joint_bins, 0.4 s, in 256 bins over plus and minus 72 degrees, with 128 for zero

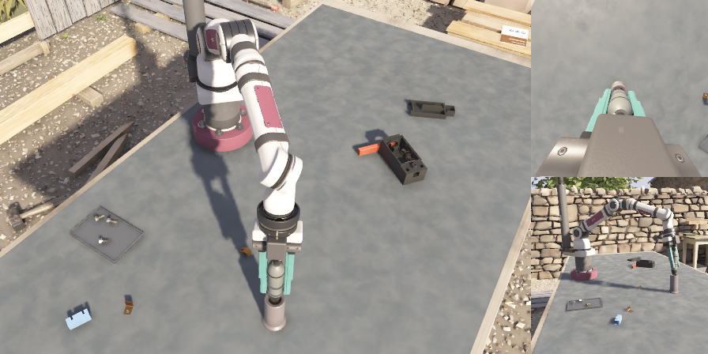R joints 85 55 54 -24 67 4, 30 -595 140, -6 -25 -97, -97 26 0, 30. Camera -66 -1007 880, 13 67 -73, 98 -18 0

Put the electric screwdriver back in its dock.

128 129 129 128 126 129 0
